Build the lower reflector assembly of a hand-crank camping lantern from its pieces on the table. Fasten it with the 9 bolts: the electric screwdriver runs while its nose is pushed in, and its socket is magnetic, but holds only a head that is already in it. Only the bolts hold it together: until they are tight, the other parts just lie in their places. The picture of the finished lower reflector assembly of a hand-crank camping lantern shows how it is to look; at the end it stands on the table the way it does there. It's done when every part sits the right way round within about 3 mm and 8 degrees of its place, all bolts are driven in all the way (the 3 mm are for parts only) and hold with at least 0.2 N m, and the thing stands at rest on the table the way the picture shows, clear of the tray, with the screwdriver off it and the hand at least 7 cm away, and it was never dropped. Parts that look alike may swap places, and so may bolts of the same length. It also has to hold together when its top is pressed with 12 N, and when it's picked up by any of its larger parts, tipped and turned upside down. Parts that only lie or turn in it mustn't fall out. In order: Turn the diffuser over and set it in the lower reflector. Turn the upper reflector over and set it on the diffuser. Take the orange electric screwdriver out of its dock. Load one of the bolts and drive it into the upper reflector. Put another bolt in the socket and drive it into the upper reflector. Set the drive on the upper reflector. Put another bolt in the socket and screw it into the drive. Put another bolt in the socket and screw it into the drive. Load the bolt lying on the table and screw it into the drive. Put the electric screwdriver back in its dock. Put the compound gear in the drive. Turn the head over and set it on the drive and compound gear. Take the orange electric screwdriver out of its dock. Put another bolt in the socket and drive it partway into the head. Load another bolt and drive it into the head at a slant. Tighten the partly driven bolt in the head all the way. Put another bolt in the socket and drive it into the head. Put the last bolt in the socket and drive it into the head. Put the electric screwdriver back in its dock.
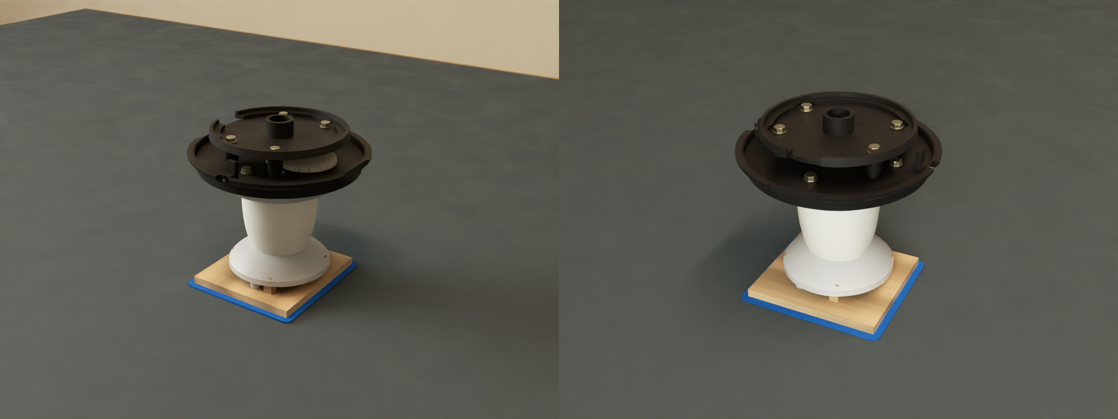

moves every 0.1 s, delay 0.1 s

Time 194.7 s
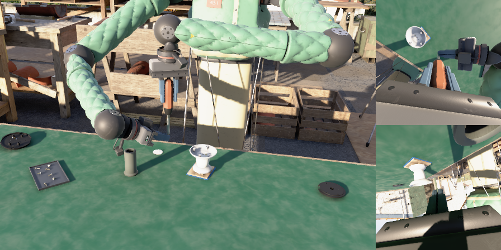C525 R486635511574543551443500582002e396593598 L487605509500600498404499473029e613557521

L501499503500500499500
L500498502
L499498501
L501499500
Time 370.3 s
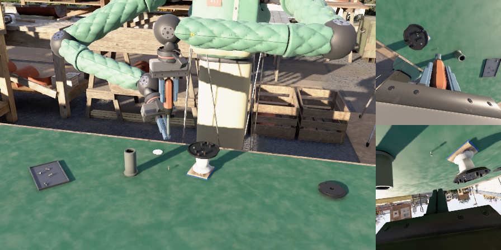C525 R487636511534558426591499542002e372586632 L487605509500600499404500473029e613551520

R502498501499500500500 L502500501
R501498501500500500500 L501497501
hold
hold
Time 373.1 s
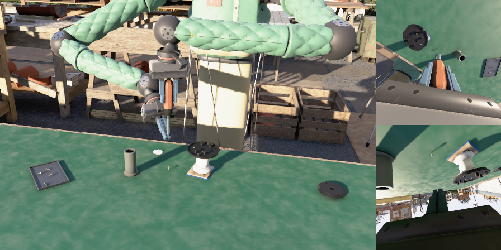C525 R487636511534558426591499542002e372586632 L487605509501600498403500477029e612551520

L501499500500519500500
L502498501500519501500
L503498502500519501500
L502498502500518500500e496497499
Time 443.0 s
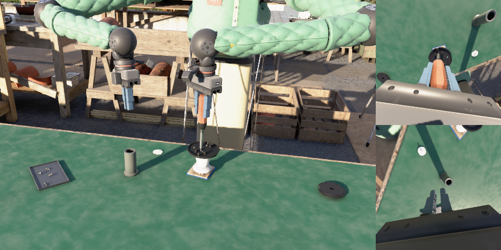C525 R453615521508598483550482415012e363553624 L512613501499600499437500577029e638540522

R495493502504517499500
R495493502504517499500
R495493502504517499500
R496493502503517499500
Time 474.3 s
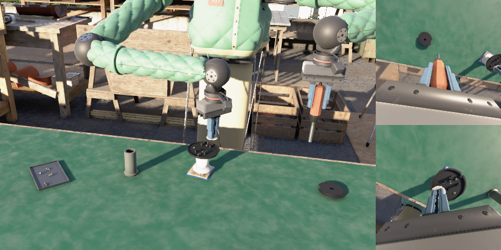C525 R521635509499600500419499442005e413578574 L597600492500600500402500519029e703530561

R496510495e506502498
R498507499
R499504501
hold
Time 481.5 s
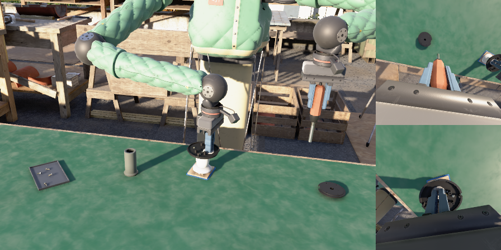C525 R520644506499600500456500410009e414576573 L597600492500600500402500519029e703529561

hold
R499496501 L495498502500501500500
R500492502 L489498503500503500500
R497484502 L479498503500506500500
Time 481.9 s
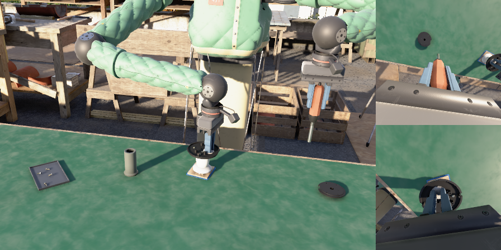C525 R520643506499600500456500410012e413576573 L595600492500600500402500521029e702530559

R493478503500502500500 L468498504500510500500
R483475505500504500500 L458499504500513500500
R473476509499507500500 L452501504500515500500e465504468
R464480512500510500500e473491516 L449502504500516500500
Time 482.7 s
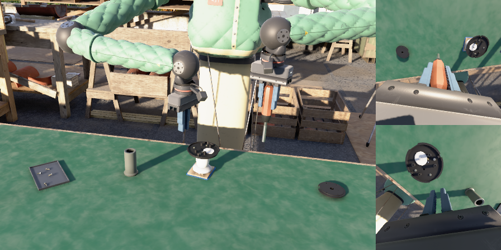C525 R492628516499600499435499424012e390568589 L555602495500600500420500560029e674532537

R451486516500513500500 L449500504500516501500
R449486515500513500500e470487532 L449500504500516500500
R448485516500514500500 L448501505500517500500
R449485516500513500500 L449501504499517500500
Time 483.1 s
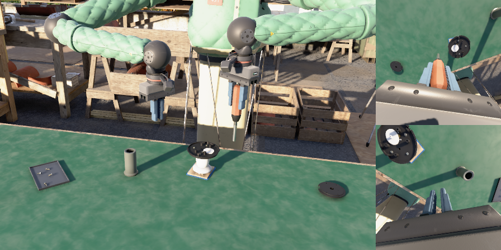C525 R470622523499600499421499438012e376562605 L532603497500600500437500578029e655533527

R449486516501513500500 L448500505499517501500e448505481
R451486515501513500500e477486532 L449499505500516501500
R452486516500513501500 L451500504500516500500
R452485516500513501500 L451500504500516500500
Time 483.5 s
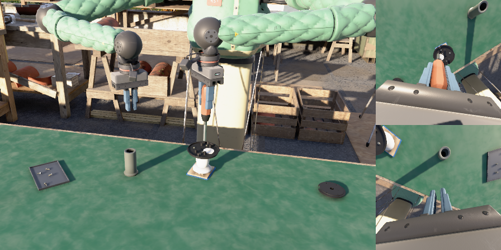C525 R448616530499600500410499456012e364555623 L508604499500600500460500591029e634534521

R452488516500513500500 L451500505500516501500e448505491
R452487516500513500500 L451500505499516501500
R453485517500513500500 L451500505499516501500
R454486517500513500500 L451501505500516500500
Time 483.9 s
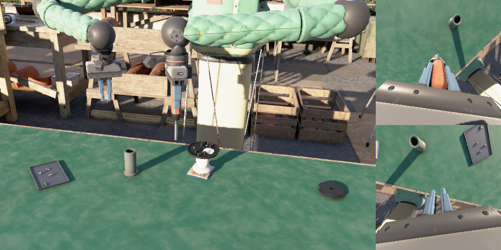C525 R426611537499600500403499474012e356548642 L486606501500600500483500599029e612535518

R453484516500513501500 L450499504500516500500e444503498
R452485515500513501500e491487530 L451501504499516501500
R452485515500513500500 L453502504499515501500
R452484515500513500500 L460503503499513501500
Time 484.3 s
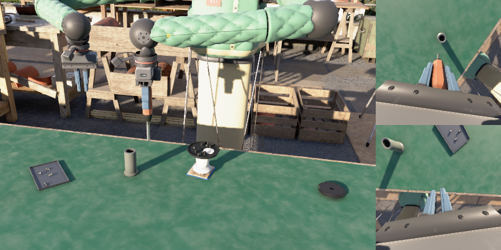C525 R405605544499600500400499494012e351540658 L464606503500600500507500600029e591535518

R452487516500513500500 L470511503500510501500
R456485514500512500500 L483516502500506501500
R460486513500511501500 L492523502500503500500
R472490511500509501500 L499527501
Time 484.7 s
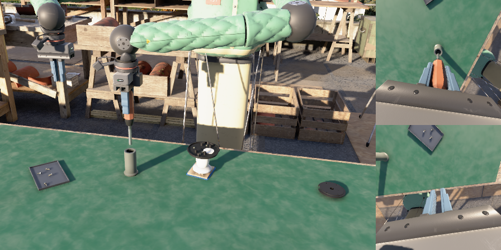C525 R385600551499600500401499512012e350535672 L454615504499600500518500598029e581540520

R481493508500506500500 L500530501
R490496504500503500500 L501529500e488518505
R497497502 L501527501
L501519501
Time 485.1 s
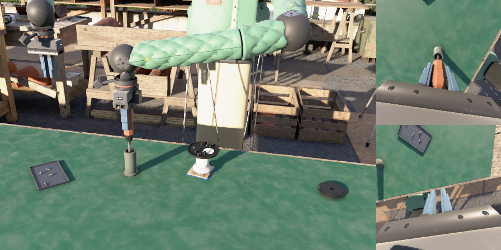C525 R379599553499600500402499518012e350533675 L453628504499600500518500598029e579547521

L502513501
L502507501
L501502502
R501498501 L501499501
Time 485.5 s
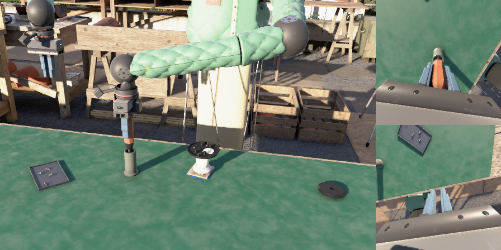C525 R379599553499600500402499518012e350533675 L454633504499600500518500598029e579550522

L501498501
L501498501500501500500
hold
hold
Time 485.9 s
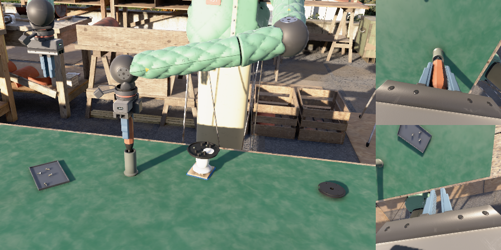C525 R379599553499600500402499518012e350533675 L454633504499600501519500598029e578551522

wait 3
L502499501
L502500501
L502501501
L501501501
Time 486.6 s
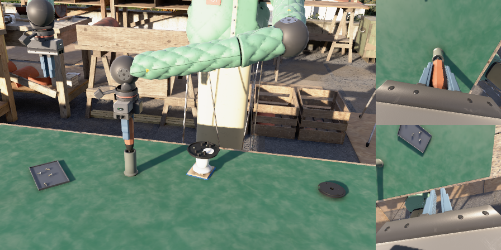C525 R379599553499600500402499518012e350533675 L454634504499600501519500598029e579551522

L501502501
L501502501
L501502501
L501502501
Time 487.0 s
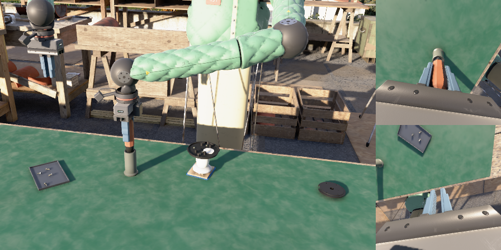C525 R379599553499600500402499518012e350533675 L454636504499600500519500598029e578552522

L502502501
L502502501
L502502501
L501501501
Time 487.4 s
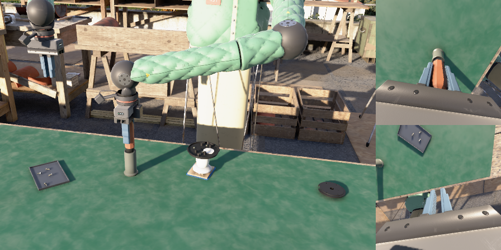C525 R379599553499600500402499518012e350533675 L454638504499600501519500598029e578553523

L501502501
hold
L501498501
hold
hold
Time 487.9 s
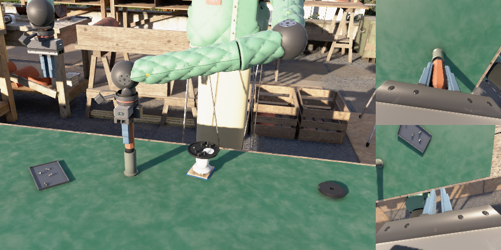C525 R379599553499600500402499518012e350533675 L454638504500600501519499598029e578553523

hold
hold
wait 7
L501499501500500501521
hold
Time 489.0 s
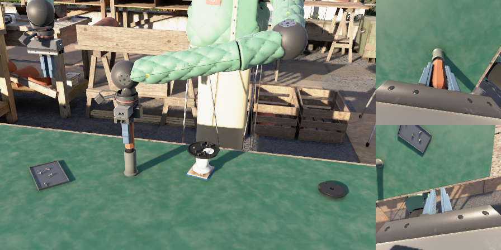C525 R379599553499600500402499518012e350533675 L454638504500600501519500598029e579553523

hold
hold
R504498500 L501496501
R508498497 L502491501
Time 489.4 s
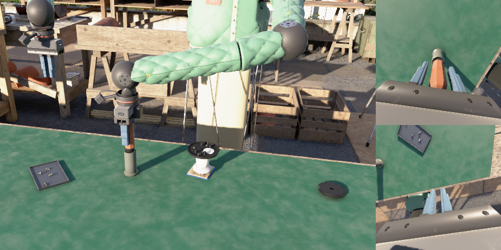C525 R379599553499600500402499518012e350533675 L454638504499600501519500598050e579553523

R515498493 L502484500
R524498489 L501476499
R533499485 L501468499
R539499483 L501463499e494483498
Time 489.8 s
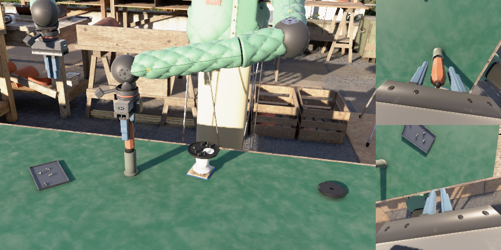C525 R387599549499600500402499518012e350536667 L454630504499600501519500598050e580549522

R544499482 L506465500500499500540
R544498482 L515472501500497500540
R544498481 L526481499500496500540
R545497480 L537492497500494500533
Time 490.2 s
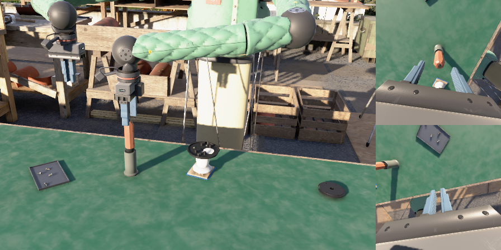C525 R405599540499600500402499518012e353543652 L458617504499600500516500599088e587542519

R545497480e513513456 L545502496500492500500e534502497
R543498479 L549507496500491500500
R539498481 L551509496500491499500
R535499484 L554511495500490499500
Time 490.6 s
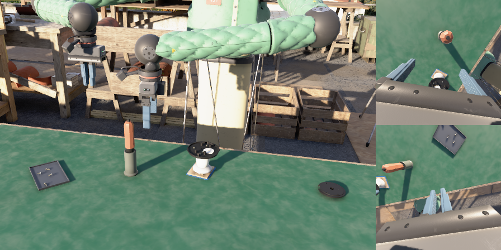C525 R424599530499600500402499518012e358548635 L478618501499600500504500600110e607543518

R526499489 L552510495500490500500e540506504
R519498493 L553509495500491500500
R511497496 L552508496500491500500
R505498499 L552509496501491500500e539506509
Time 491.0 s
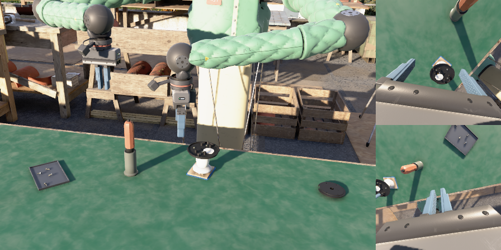C525 R434599525499600500402499518012e361550627 L501623498499600499489501599110e628545521

L553510495501491500500
L554511495500490499500
L552510496500491499500
L552509495500491500500e537503514
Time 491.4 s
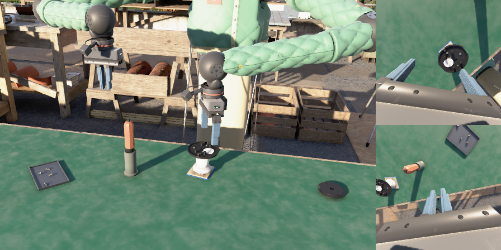C525 R434599525499600500402499518012e361550627 L523628495500600499475500597110e648546527

L552509495500490500500
L551509496500490500500
L550509496500491500500e533503516
Re503502494 L552509496500491500500
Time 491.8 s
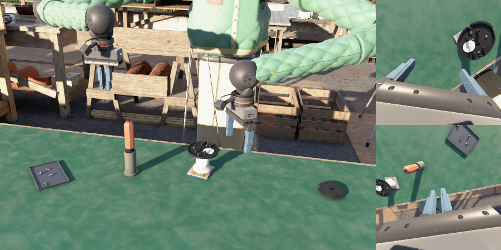C525 R434599525499600500402499518012e361550627 L546633492499600499461500592110e666546534

L554509497500490500500
L552509498500491500500
L553512498500491500500
L552509495500491500500
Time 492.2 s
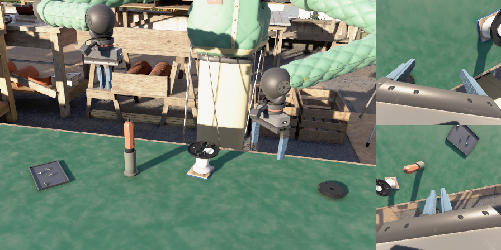C525 R434599525499600500402499518012e361550627 L569638490499600499448500586110e682546545

L554509495500490499500e525499520
L553508495500490500500
L553507495500490500500
L551508495500491500500
